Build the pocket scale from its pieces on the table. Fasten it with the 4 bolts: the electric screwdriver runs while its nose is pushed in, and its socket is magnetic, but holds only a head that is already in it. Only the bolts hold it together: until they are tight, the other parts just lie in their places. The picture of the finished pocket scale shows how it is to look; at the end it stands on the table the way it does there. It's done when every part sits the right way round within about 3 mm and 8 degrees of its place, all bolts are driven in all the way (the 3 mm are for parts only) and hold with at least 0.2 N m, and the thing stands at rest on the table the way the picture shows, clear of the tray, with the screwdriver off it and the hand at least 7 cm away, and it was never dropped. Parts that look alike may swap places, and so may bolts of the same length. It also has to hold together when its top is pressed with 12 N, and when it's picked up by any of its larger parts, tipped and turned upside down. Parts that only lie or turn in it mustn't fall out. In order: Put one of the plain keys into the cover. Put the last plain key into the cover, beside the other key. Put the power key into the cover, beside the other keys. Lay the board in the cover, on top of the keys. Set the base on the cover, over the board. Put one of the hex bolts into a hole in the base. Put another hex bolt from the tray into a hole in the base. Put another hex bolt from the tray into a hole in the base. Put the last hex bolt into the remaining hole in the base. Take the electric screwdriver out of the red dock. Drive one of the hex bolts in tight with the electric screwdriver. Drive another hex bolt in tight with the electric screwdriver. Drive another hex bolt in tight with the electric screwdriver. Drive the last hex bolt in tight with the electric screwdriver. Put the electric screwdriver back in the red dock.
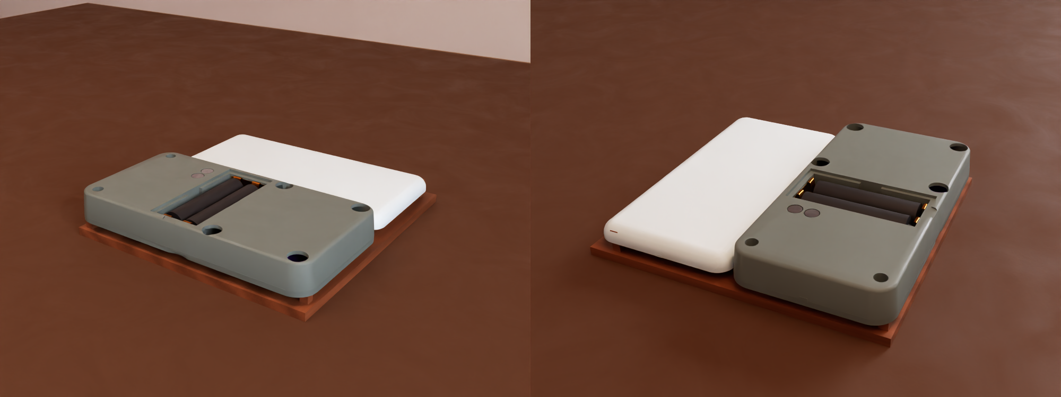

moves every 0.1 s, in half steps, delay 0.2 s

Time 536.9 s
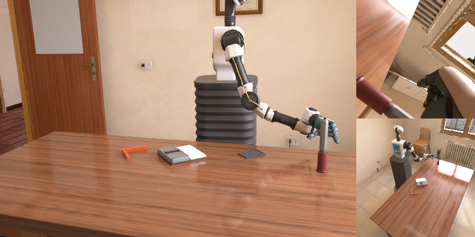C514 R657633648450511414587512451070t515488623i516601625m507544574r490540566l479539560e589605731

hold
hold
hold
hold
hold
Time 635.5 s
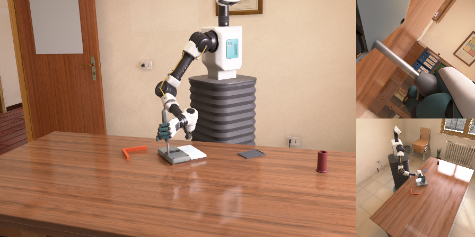C514 R463630675401513491511514402000t535564603i520538568m505536568r491533564l478531561e478595771

hold
hold
Rm500509491
Rr499510488
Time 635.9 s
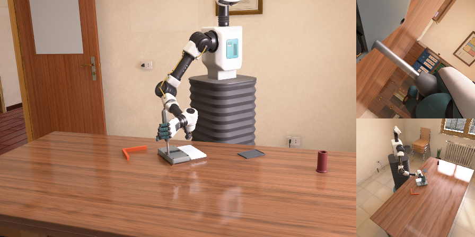C514 R463630675401513491511514402000t535564603i520538568m505536568r490532564l478531561e478595771

hold
hold
hold
hold
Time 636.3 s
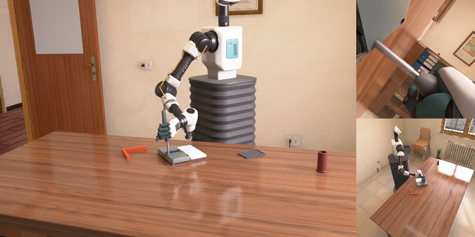C514 R463630675401513491511514402000t535564603i520538568m505536568r490532564l478531561e478595771

hold
hold
Rr500510489
hold
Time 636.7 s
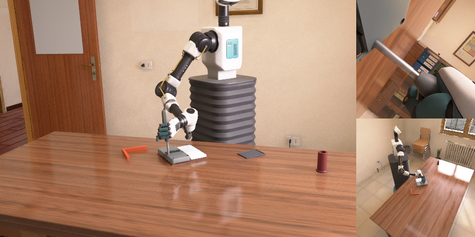C514 R463630675401513491511514402000t535564603i520538568m505536568r490532564l478531561e478595771

hold
hold
hold
hold
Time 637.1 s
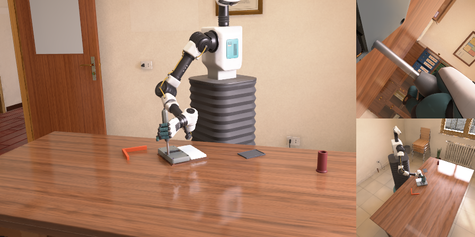C514 R463630675401513491511514402000t535564603i520538568m506536568r491533564l478531561e478595771

hold
hold
Rr499510488
hold
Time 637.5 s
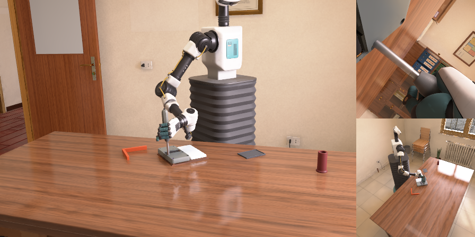C514 R463630675401513491511514402000t535564603i520538568m506536568r491533564l478531561e478595771

hold
Rl500508486
hold
hold
